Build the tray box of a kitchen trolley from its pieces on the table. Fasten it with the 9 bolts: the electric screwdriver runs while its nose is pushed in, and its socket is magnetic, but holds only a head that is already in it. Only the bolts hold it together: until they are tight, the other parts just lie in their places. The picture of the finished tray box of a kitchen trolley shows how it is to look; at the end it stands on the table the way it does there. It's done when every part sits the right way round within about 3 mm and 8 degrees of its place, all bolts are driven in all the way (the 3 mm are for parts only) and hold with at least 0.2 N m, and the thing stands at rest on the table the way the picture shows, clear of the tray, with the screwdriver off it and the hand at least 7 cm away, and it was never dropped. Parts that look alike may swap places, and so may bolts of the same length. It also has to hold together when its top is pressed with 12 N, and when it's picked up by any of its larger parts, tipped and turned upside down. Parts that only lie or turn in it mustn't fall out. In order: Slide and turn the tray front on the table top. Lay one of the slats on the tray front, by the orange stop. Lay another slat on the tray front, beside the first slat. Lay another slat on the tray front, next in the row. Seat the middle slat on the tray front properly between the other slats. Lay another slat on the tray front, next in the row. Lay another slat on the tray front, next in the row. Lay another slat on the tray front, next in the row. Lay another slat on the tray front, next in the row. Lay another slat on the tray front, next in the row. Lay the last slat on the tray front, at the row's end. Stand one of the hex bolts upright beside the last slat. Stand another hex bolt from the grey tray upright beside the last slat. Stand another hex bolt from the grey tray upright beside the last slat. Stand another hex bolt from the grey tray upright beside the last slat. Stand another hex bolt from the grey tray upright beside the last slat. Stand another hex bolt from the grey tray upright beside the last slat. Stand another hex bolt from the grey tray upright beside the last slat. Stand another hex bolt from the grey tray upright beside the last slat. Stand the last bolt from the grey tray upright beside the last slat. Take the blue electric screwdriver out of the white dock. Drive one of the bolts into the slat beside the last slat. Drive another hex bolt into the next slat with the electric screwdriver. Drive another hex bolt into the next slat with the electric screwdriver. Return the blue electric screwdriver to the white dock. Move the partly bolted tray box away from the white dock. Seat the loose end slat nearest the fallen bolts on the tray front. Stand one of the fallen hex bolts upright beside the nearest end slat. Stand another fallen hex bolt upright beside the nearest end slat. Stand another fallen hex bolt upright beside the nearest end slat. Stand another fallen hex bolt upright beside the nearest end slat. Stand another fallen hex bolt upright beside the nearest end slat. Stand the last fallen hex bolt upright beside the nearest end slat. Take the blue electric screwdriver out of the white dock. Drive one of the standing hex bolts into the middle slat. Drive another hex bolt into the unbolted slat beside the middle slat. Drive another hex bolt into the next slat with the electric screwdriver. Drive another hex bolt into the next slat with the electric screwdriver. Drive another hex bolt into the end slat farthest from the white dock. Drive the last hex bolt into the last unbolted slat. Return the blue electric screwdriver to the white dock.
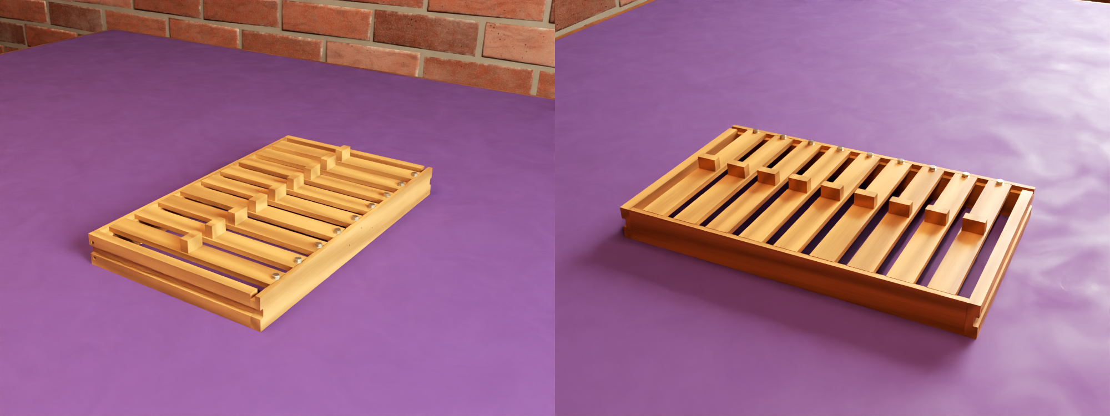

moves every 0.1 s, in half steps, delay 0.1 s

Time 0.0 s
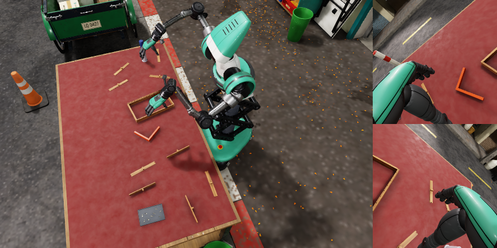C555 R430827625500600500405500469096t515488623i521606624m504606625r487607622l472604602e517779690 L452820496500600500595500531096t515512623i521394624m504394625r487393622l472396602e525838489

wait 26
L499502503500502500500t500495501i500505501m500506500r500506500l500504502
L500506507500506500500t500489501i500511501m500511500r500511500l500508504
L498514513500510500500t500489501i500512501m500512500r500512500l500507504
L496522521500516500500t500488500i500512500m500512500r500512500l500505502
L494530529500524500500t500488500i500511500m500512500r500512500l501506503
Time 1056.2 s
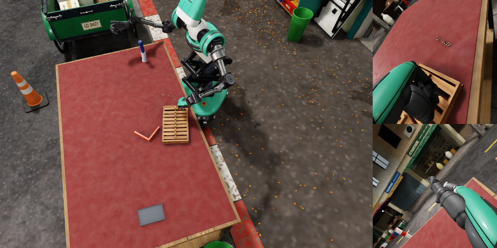C555 R360824697488496401401497512000t564596580i523580605m505584611r487578605l468568591e451874778 L492881546500600501585501448000t521456581i518452624m506456574r490460566l478462560e569853585

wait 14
L500502500
L500506500
L501512502
L501514502
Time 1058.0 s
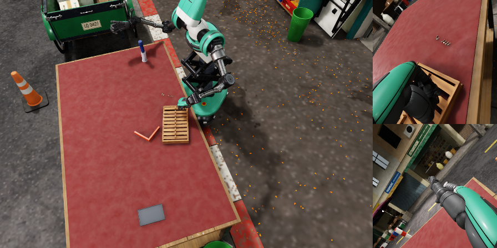C555 R360824697488496401401497512000t564596580i523580605m505584611r487578605l468568591e451874778 L492882545500600501585501448000t521456581i518452624m506456574r490460566l478462560e569854585

L501512502
L501510502
L500508500
L500506500
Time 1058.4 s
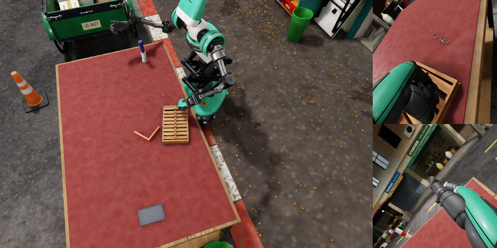C555 R360824697488496401401497512000t564596580i523580605m505584611r487578605l468568591e451874778 L492885546500600501585501448000t521456581i518452624m506456574r490460566l478462560e570855586

L500504500
hold
L500502500
hold
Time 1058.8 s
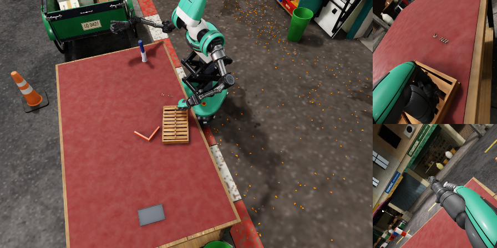C555 R360824697488496401401497512000t564596580i523580605m505584611r487578605l468568591e451874778 L492885546500600501585501448000t521456581i518452624m506456574r490460566l478462560e569855586

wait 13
L501498502
L502498503
hold
hold
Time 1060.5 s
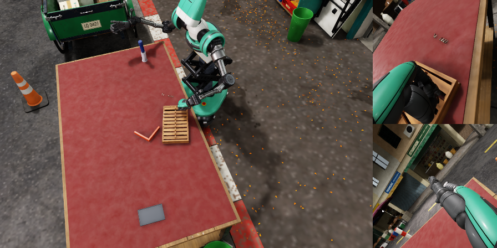C555 R360824697488496401401497512000t564596580i523580605m505584611r487578605l468568591e451874778 L492885546500600501585501448000t521456581i518452624m506456574r490460566l478462560e570855586

L498500501
hold
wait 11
L501500502
L502500503
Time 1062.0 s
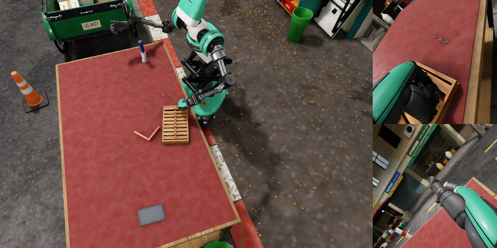C555 R360824697488496401401497512000t564596580i523580605m505584611r487578605l468568591e451874778 L492886546500600501585501448000t521456581i518452624m506456574r490460566l478462560e570855586

hold
hold
L500498500
hold
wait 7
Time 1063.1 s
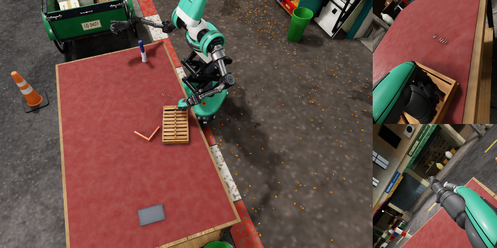C555 R360824697488496401401497512000t564596580i523580605m505584611r487578605l468568591e451874778 L492886547500600501585501448000t521456581i518452624m506456574r490460566l478462560e570855586

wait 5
L500498500
L500494500
L502486499
L501478497
L500460500
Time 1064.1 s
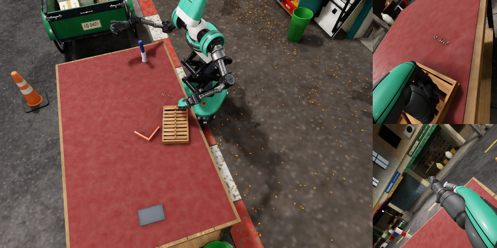C555 R360824697488496401401497512000t564596580i523580605m505584611r487578605l468568591e451874778 L492884546500600501585501448000t521456581i518452624m506456574r490460566l478462560e570855586

L501442502499500498500
L501440502
L501454502
L499476503
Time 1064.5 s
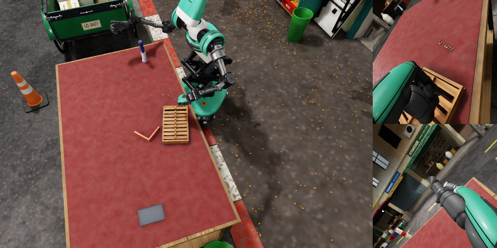C555 R360824697488496401401497512000t564596580i523580605m505584611r487578605l468568591e451874778 L492873546500600500585500448000t521456581i518452624m506456574r490460566l478462560e569851584

hold
L500498500
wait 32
B500501499
B500507494
